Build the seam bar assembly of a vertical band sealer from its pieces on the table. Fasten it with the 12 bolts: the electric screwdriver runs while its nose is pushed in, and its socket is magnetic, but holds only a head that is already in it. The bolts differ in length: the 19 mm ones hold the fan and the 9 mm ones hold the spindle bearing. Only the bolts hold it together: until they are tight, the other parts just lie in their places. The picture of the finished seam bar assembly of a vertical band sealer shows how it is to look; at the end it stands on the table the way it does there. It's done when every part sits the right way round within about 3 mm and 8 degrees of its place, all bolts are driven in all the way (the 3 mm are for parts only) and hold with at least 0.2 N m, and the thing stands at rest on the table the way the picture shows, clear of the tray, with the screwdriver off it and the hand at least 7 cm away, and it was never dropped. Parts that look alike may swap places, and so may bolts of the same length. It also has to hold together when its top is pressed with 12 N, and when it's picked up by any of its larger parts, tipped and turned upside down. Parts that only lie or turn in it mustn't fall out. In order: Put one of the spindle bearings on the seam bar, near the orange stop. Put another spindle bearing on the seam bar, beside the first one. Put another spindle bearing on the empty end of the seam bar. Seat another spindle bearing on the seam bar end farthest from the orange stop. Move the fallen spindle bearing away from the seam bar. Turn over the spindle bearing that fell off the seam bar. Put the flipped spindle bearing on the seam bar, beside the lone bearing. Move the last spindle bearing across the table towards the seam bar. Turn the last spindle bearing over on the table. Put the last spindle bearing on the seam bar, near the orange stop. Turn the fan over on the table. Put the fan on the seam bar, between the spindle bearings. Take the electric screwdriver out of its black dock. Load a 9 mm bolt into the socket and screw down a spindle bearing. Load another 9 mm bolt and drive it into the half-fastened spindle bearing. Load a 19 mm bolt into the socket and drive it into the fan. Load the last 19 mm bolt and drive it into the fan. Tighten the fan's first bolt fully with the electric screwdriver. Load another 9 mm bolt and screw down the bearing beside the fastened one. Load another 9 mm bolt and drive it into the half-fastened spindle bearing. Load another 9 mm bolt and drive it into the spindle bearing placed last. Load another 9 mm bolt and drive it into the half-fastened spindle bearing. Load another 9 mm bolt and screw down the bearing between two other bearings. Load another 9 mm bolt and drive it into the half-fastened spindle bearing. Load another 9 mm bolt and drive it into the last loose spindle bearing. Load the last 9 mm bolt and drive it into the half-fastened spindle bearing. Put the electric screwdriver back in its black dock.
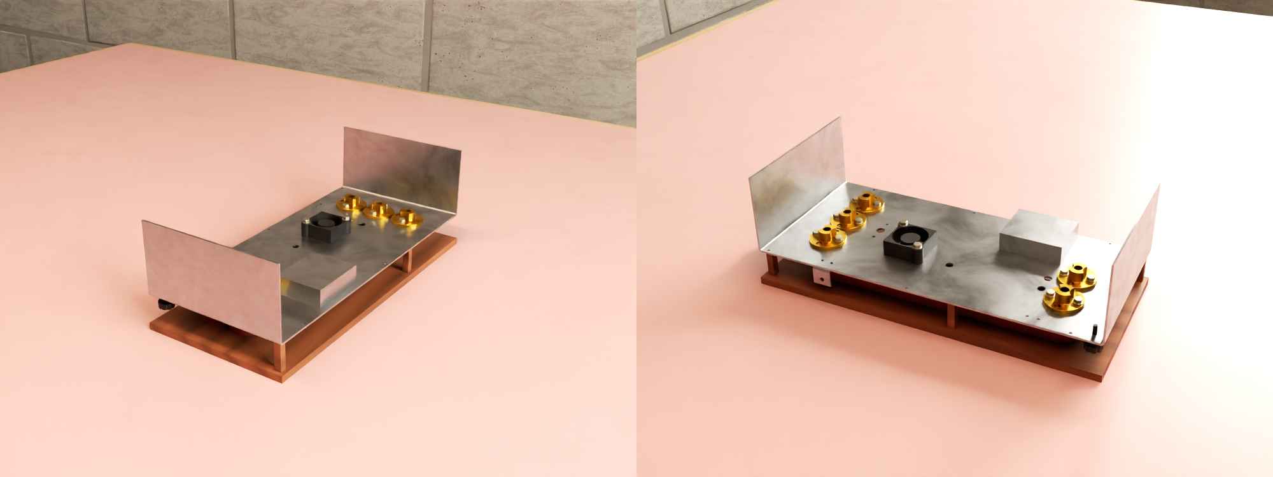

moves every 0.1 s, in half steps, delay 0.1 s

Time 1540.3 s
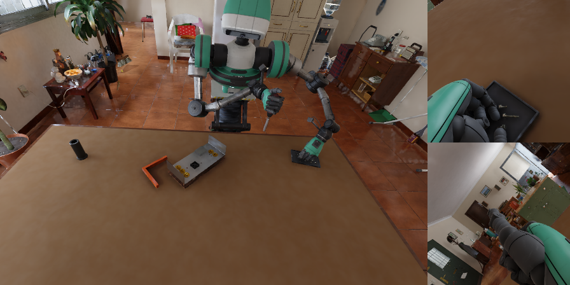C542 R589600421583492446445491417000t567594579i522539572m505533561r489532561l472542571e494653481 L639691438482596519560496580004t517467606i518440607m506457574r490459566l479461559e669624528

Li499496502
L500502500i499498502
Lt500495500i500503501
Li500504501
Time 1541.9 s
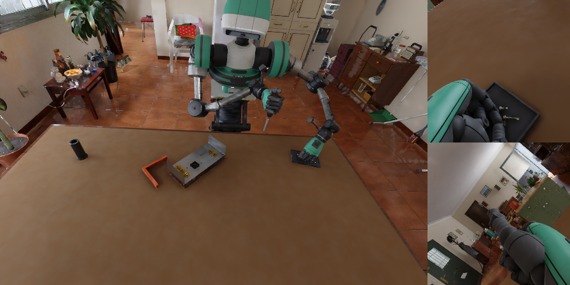C542 R589600421583492446445491417000t567594579i522539572m505533561r489532561l472542571e494653481 L639691437482596519559496580000t518461606i519448608m506456571r491459563l479461557e669624527

Lt500498499i500502499
L499498502
L499494502
L500488500t500499500i500501500m500500501r500500501e506484499
L502482501l501501501
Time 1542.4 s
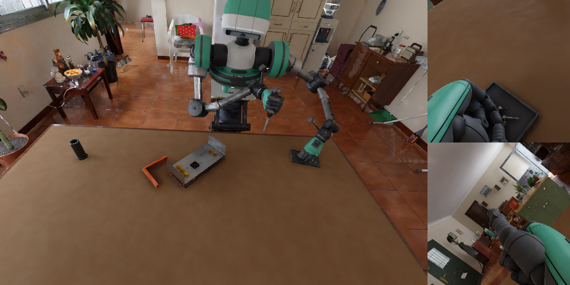C542 R589600421583492446445491417000t567594579i522539572m505533561r489532561l472542571e494653481 L639691438482596519559495580000t518461606i519448608m506456569r490459561l478460556e669624527

L500480500
L499484502i500501499m500500501r500500501
L500490500
hold
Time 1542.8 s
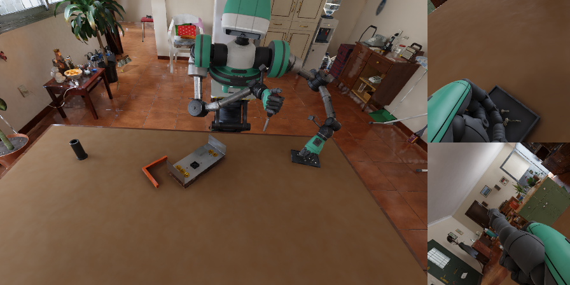C542 R589600421583492446445491417000t567594579i522539572m505533561r489532561l472542571e494653482 L639688438482596519560495580000t518461606i519448608m506456570r490460562l479461556e670621527

hold
L500498500
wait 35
L496490499501498503500
L491476499502496508500
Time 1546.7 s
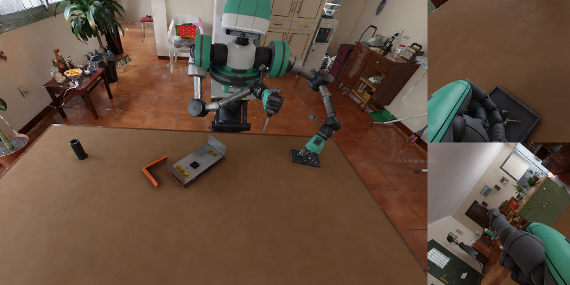C542 R589600421583492446445491417000t567594579i522539572m505533561r489532561l472542571e494653481 L639687438482596519559495580000t518461606i519448608m506456570r490460563l479461557e670620527

L481466497501490517500
L469470496500486526500
R499498502 L460474495500482533500
L457476496501480534500
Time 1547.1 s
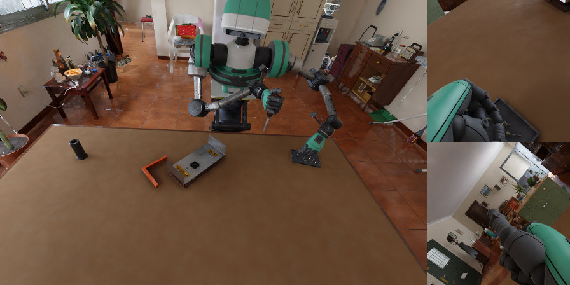C542 R589600421583492446445491417000t567594579i522539572m505533561r489532561l472542571e494653481 L636683437473595518556500583000t518461606i519448608m506456570r490460563l479461557e670621529

R499498502 L457474496501480534500
R499498502500502500500 L458474498500480536500i500502499
L461476498498480535500
L459478497498480535500
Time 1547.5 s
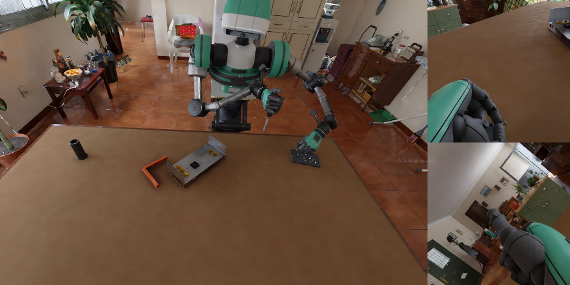C542 R589599421583492445445491417000t567594579i522539572m505533561r489532561l472542571e494653482 L625676436447584512541513590000t518461606i519448608m506456570r490460563l479461557e667627533

L457478496498480535500
R498498499 L456480495500480536500
L456480495500480536500
L457480496501482534500e474534521
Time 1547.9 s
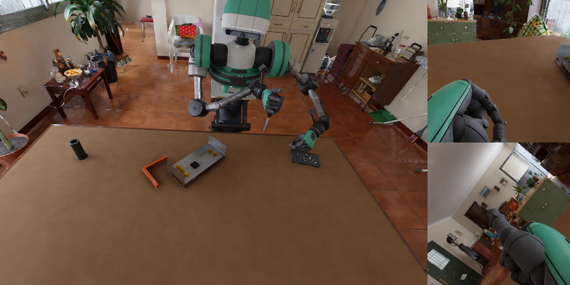C542 R589599421583492445444491417000t567594579i522539572m505533561r489532561l472542571e494653482 L616672434427568503524522595000t518461606i519448608m506456570r490460563l479461557e662635538

L456482495501482534500
L455484496498480535500
R499498502 L452482497498480535500
L453482498498480535500
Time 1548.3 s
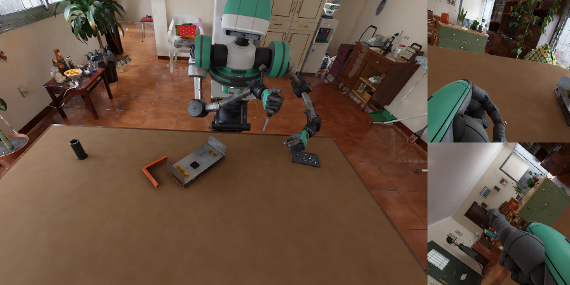C542 R589599421583492445444491417000t567594579i522539572m505533561r489532561l472542571e494653481 L607667433413549492505525597000t518461606i519448608m506456570r490460563l479461557e655642543

L453484495500480536500
R500498500 L453486495500480536500e448536521
L451488494501480534500
L451490494501480534500
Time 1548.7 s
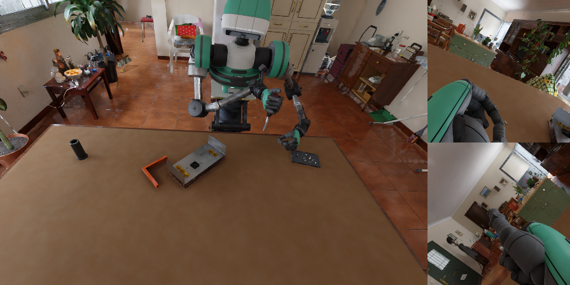C542 R588599421583492445444491417000t567594579i522539572m505533561r489532561l472542571e494653482 L597663431406526479486524596000t518461606i519448608m506456570r490460563l479461557e645650547

R500498500 L448490495498480535500
L446488495498480535500
R500498500502502501500 L446486495500480533500
L446486495501480534500
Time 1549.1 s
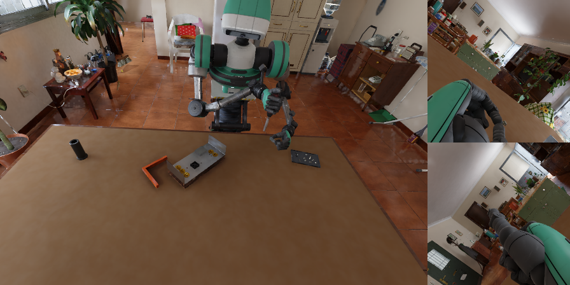C542 R588599421583492445444491417000t567594579i522539572m505533561r489532561l472542571e494653481 L587660429406503466467519593000t518461606i519448608m506456570r490460563l479461557e630658551

R499498502 L447486493500480536500
L445488492500480536500
R497504501 L457490493500484526500
R498516499 L476494496500492514500
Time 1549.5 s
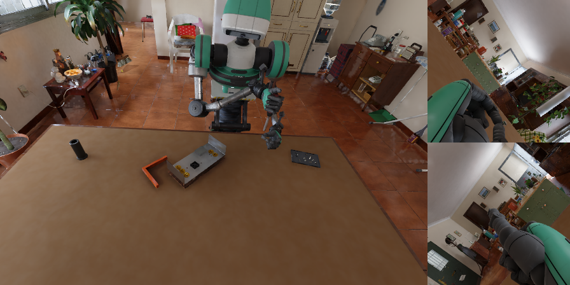C542 R588599421583492444444491418000t567594579i522539572m505533561r489532561l472542571e495653482 L577657427414481453451508587000t518461606i519448608m506456570r490460563l479461557e609663554

R500524500
R502526501
R502522501
R500518500
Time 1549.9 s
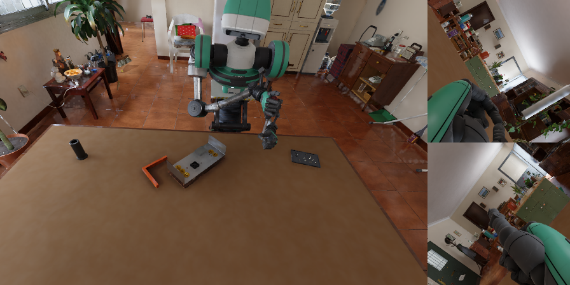C542 R588603421583492444444491418000t567594579i522539572m505533561r489532561l472542571e493654483 L574656427417475450448505585000t518461606i519448608m506456570r490460563l479461557e602663554

R500512500
hold
R501502503
hold
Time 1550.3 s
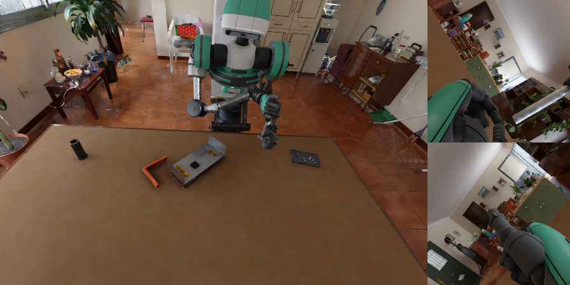C542 R588606420582492444443492418000t567594579i522539572m505533561r489532561l472542571e492655484 L574656427417475451448505585000t518461606i519448608m506456570r490460563l479461557e602663554

hold
R500498500
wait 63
L501498503499500497500t500498499i501503498
L502496508499500490500t500496498i501505497m500500498r500499498l500499498
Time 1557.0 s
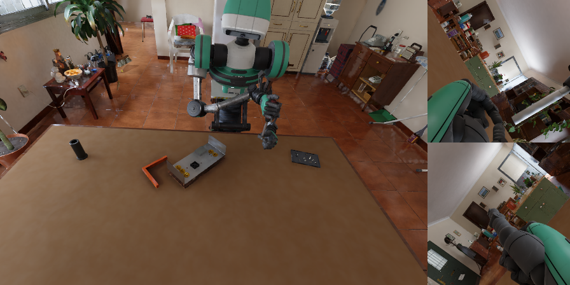C542 R588606421583492444444492418000t567594579i522539572m505533561r489532561l472542571e492655484 L574656427417475451448505585000t518461606i519448608m506456570r490460563l479461557e602663554

L502494511501502488500m500500497r500500497
L503494507t501495498m500500497r500500497l500500498
L501494503499500497500m500500497r500499497l500499498
L500494500m500500497r500499497l500499498
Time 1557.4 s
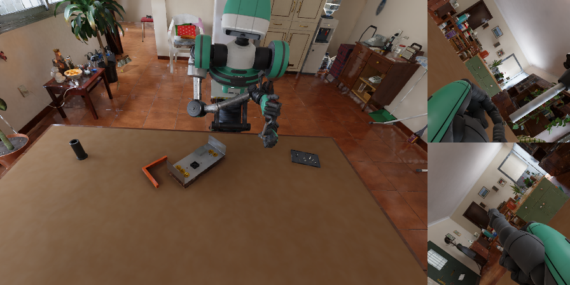C542 R588606421583492444444491418000t567594579i522539572m505533561r489532561l472542571e492655484 L574655428415480451449508586000t517461606i519448608m506456568r490459560l479460554e606662556

Lm500500497l500499498
L500494500m500499498r500499498l500499498
L502494501m500499498
L502494501r500499499
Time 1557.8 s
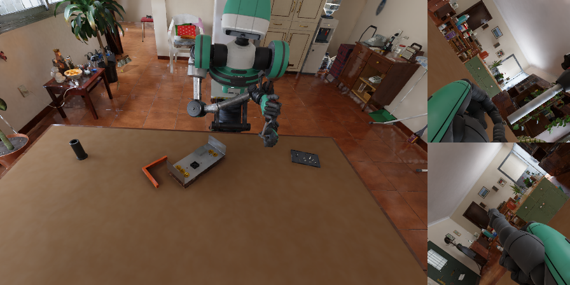C542 R588607421583492444444492418000t567594579i522539572m505533561r489532561l472542571e492655484 L574655428415481451449509585000t518461606i519448608m506456564r490458557l478459552e606662556

L500496500
L500496500
L499496502500498500500
L499498502500490500500
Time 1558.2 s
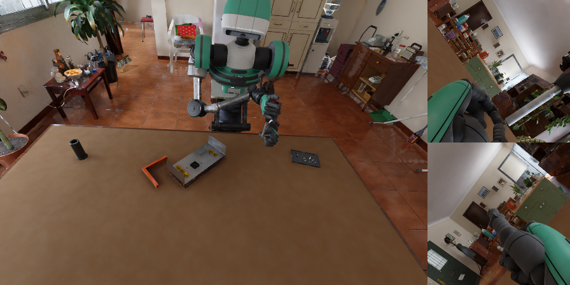C542 R588607421583492444444492418000t567594579i522539572m505533561r489532561l472542571e492655484 L574654428415481451449509585000t518461606i519448608m506455563r490457556l478458551e607662556

L497498501500486500500
L497498498
L498498499500500500500e507500497
L500500500500510500500
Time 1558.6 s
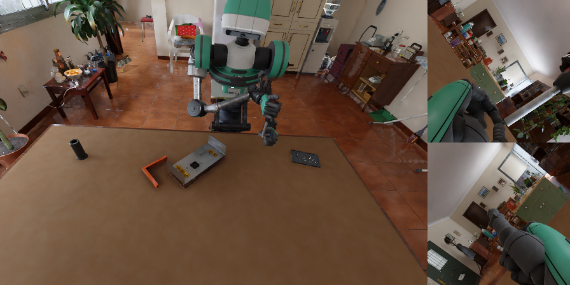C542 R588606421583492444444491418000t567594579i522539572m505533561r489532561l472542571e492655484 L574654428418481446443509582000t518461606i519448608m506455563r490457556l478458551e601662557

L502500501500516500500
L502500501500520500500
L503498502500518500500
hold
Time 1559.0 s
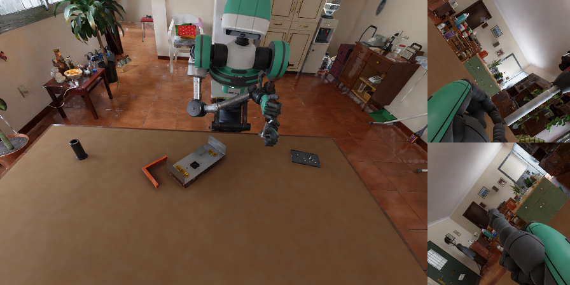C542 R588607421583492444444491418000t567594579i522539572m505533561r489532561l472542571e492655484 L574654428414481453451509587000t518461606i519448608m506455563r490457556l478458551e610662555

Rl500500498 L501500503500500500500
R497500501499500502500 L499500502500490500500
L500500500500486500500i501506496
R500498500 L498498499
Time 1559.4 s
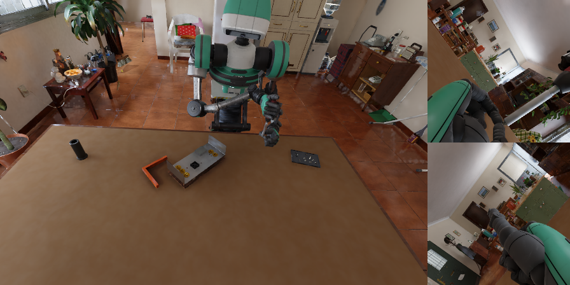C542 R588607421582492444443491418000t567594579i522539572m505533561r489532560l472541571e492655485 L574654428413481455453509588000t518461607i519448608m506455563r490457556l478458551e611662555

hold
hold
hold
hold
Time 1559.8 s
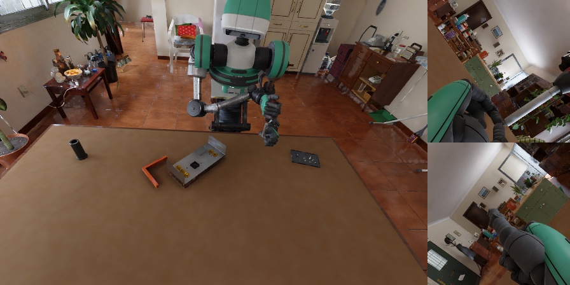C542 R588607421582492444443491418000t567594579i522539572m505533561r489532560l472541571e492655484 L574654428415481451449508586000t518461607i519448608m506455563r490457556l478458551e608662556

hold
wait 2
Lt500496497
Lt500496498i501505497
L500498500t500497498i501504497m500500501
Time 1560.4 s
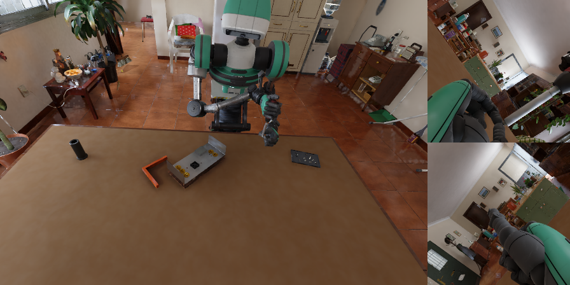C542 R588606421583492444444491418000t567594579i522539572m505533561r489532560l472541571e492655484 L574654428415481451449508586000t518461606i519448608m506455563r490457556l478458551e608662556

Lt500498499m500500502r500500501l501501501
L502496501i501503498m500500503r500501502l501501502
Lt500499499m500501503r500501503l501501502
L501498503i500502498m500501503l500501502
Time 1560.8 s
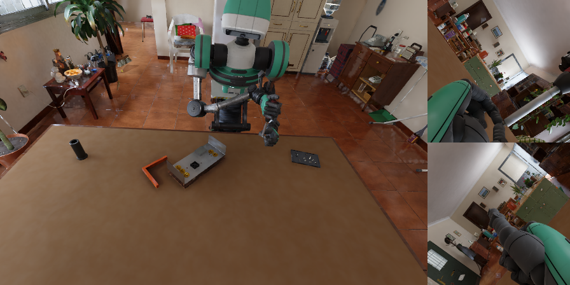C542 R588606421582492444443491418000t567594579i522539572m505533561r489532560l472541571e492655484 L574653428415481451449509586000t518461606i519448608m506455565r490458557l479459552e608662555

L499498502i500502499m500501503r500500502l500501502
Lt500498499i500501499r500500502l500501502
Rm500502496l500500498 L500500500m500500502
L500502500r500501502l500500501
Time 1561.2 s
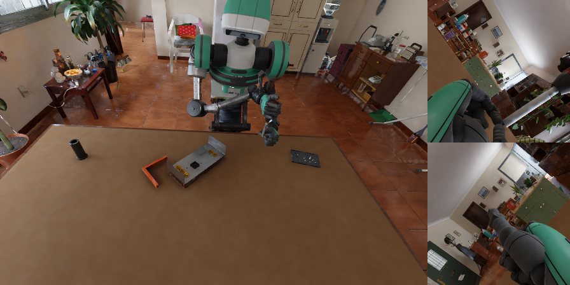C542 R588606421582492444443491418000t567594579i522539572m505533561r489532560l472541571e492655484 L574653428415481451449509586000t518462606i519449607m506457568r490459560l478460555e608662556

L500506500
L500508500m500500501l501500501
L500508500
Rr500501496 L502508501
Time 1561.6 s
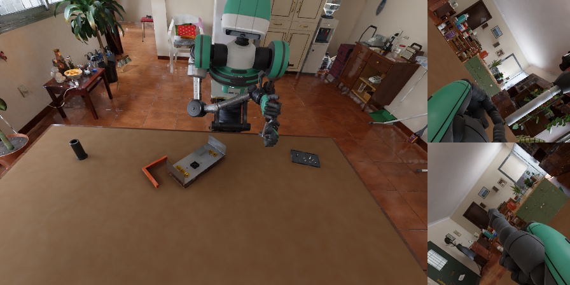C542 R588606421582492444443491418000t567594579i522539572m505533560r489532560l472541571e492655484 L574654428415481451449508586000t518461606i519448607m507457569r490460562l479460556e608662556

L502508501t500499500
Li500501500m500500501
Ri500500496l500500498
hold
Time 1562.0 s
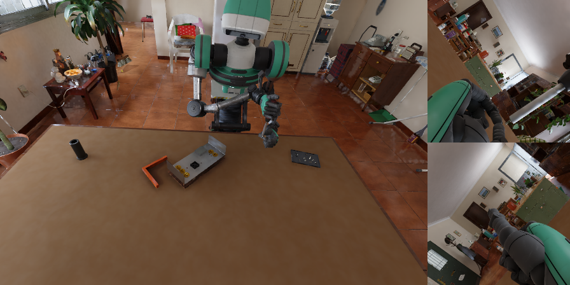C542 R588606421583492444444491418000t567594580i522539572m505533560r489531560l472541571e492655484 L574656428415481451449509586000t518460606i519449607m507457570r490460562l479460556e606662556

Lt500499499
Ll500500501
hold
hold
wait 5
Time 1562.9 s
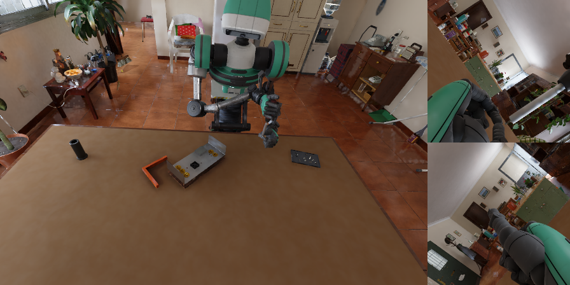C542 R588606421583492444444491418000t567594580i521539572m505533560r489531560l472541571e492655484 L574656428415481451449509586000t518460606i519449607m507457571r490460562l479460557e606662556

hold
hold
hold
hold
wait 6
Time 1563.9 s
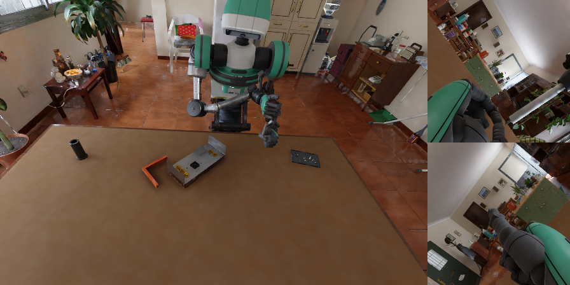C542 R588606421583492444444491418000t567594580i521539572m505533560r489531560l472541571e492655484 L574656428415481451449509586000t518460606i519449607m507457571r490460562l479460557e606662556

hold
hold
hold
hold
hold
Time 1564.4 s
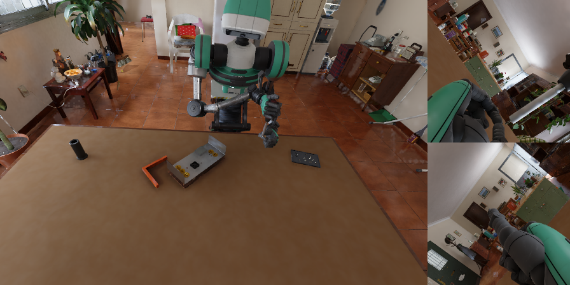C542 R588606421583492444444491418000t567594580i521539572m505533560r489531560l472541571e492655484 L574656428415481451449509586000t518460606i519449607m507457571r490460562l479460557e606662556

hold
hold
hold
hold
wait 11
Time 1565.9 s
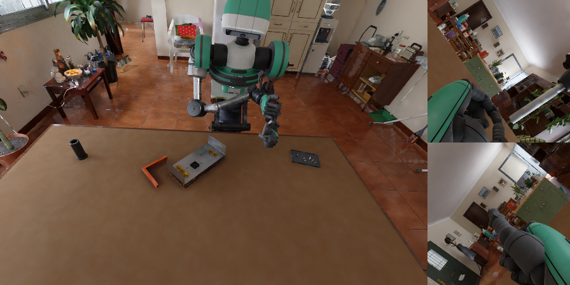C542 R588606421583492444444491418000t567594580i521539572m505533560r489531560l472541571e492655484 L574656428415481451449509586000t518460606i519449607m507457571r490460562l479460557e606662556

hold
hold
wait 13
Li500499500r500500501
Lt500502500i500497500m500499502r500500502l500500501
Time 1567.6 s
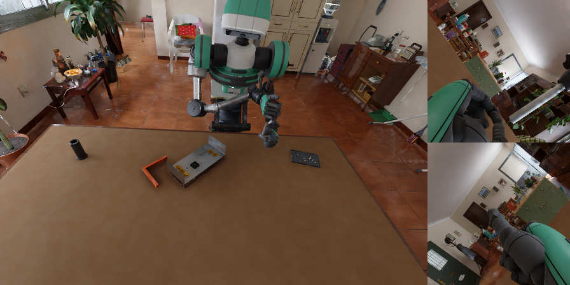C542 R588606421583492444444491418000t567594580i521539572m505533560r489531560l472541571e492655484 L574656428415481451449509586000t518460606i519449607m507457571r490460562l479460557e606662556

Lt500504500i499494500m500500502l500500502
Lt500505501i499493501m500500502r500500502
Lm500500502r500500502
hold
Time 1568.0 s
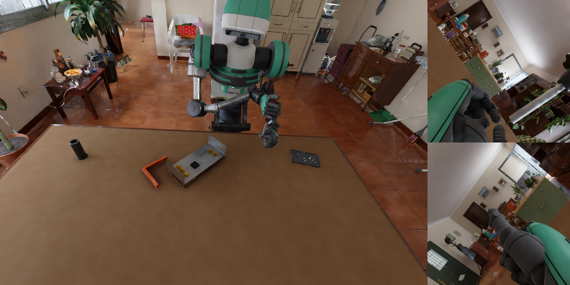C542 R588606421583492444444491418000t567594580i521539572m505533560r489531560l472541571e492655484 L574656428415481451449509586000t518464606i519443608m507457573r490460565l479460559e606662556

R499498502
R499494502
R499488502
R502482501
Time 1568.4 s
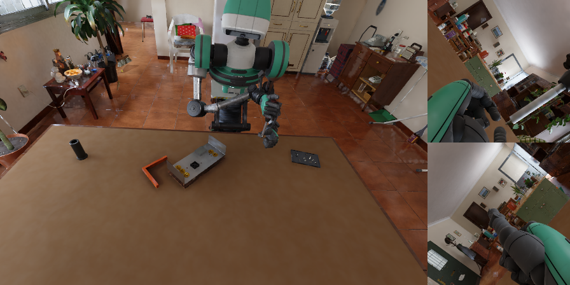C542 R588606421583492444444491418000t567594580i521539572m505533560r489531560l472541571e492655484 L574656428415481451449509586002t518465607i518441608m507457574r490460566l479460559e606662556

R486488500 L492500502505498496500
R459500497500498500500 L478498504509496489500
R428514493500496500500l500500498 L467496507515494484500
R407520491500494500500 L462494506517492482500
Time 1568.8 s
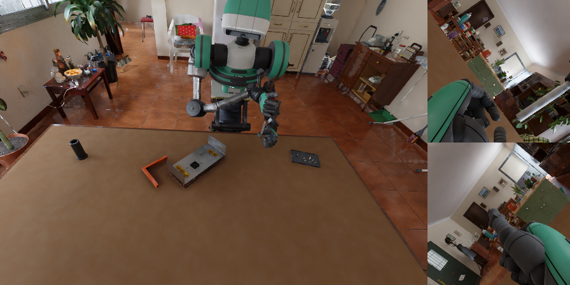C542 R585605420583492444444491418000t567594580i521539572m505533560r489531560l472541571e490655484 L573656428415485450448507585002t518465607i518441608m507457574r490460566l479460559e609662556

R397522489e384492526 L462494506517492482500e620482464
R395526488499494502500 L462494506517492482500
R398530487499494502500 L463496505518492481500
R401536487500494500500 L463502505519492479500
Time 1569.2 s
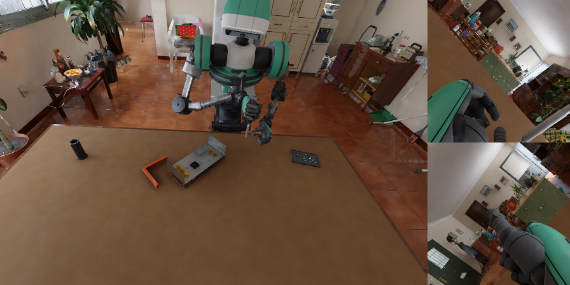C542 R566609418585492447447491416000t567594580i521539571m505533560r489531560l472541570e468654490 L565655429417501445445504583002t518465607i518441608m507457574r490460566l479460559e630658550

R401540487500496500500 L463502505519492479500
R400544489500494500500 L463502505518492481500
R404546489 L462500503518494481500
R417548491499496502500 L461502505518494481500
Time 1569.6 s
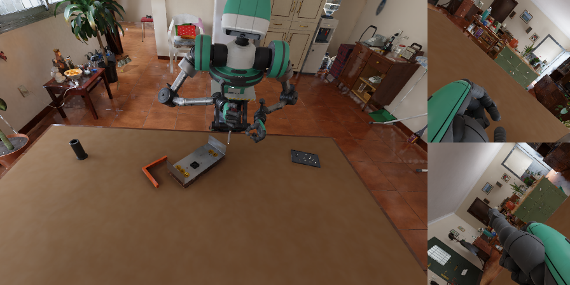C542 R546617416587491451450491414000t567594580i521539571m505533560r489531560l472541570e447648501 L558656430422520441440501580002t518465607i518441608m507457574r490460566l479460559e639657538

R441548492499496502500 L461502505518494481500
R467546495l500500498 L462502503518492481500
R488538499 L460502502518492481500
R499532502 L462504503518492481500
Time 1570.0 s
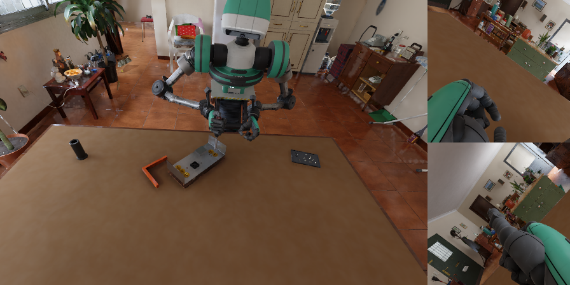C542 R533627414588491453453490412000t567594580i521539571m505533560r489531559l472541570e439644512 L550658431428537441436500577002t518465607i518441608m507457574r490460566l479460559e633661530

R502524501 L462506503518494481500
R502516501 L463508502518494481500
R500508500 L463508502518492481500
R498506499 L463508502517492482500
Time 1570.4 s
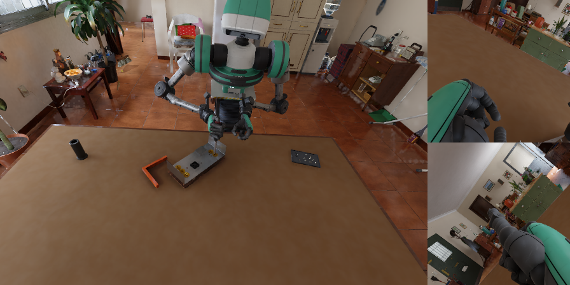C542 R533632414588491453453490413000t567594580i521539571m505533560r489531559l472541570e441647515 L543660431437553443433499574002t518465607i518441608m507457574r490460566l479460559e620665524

L462508503517492482500
R502502501 L462508503517494482500
R502500501 L470504502514494486500
hold
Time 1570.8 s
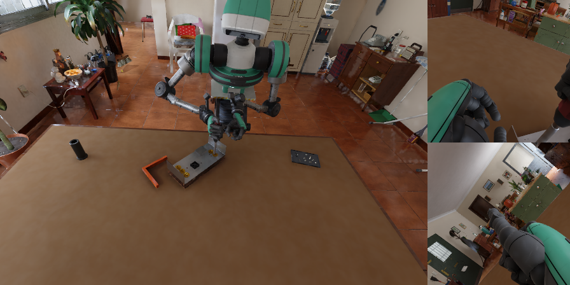C542 R533633414588491453452490413000t567594580i521539571m505533560r489531559l472541570e442648515 L536662432448567447429500570002t518465607i518441608m507457574r490460566l479460559e606667518

L497502501
hold
hold
hold
